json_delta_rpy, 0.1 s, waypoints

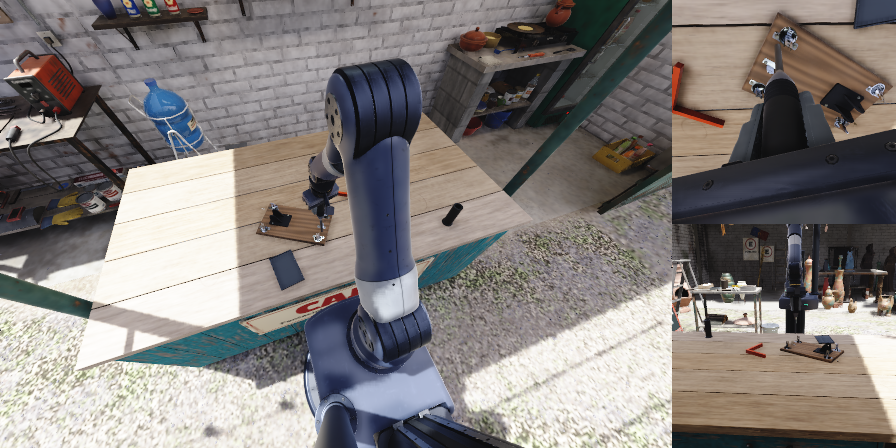R 505 33 976, 20 6 -98, -29 96 -1, 32. Base. Camera 10 131 1604, 54 -18 -82, -31 -95 0

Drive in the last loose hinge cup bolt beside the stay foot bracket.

{"arm": {"position": {"x": -0.9, "y": -0.4, "z": -0.7}, "rotation": {"roll": -0.2, "pitch": 0.0, "yaw": -0.1}, "grip": 0.00}, "base": {"forward": 0.0, "left": -0.3, "turn_left": 0.0}}
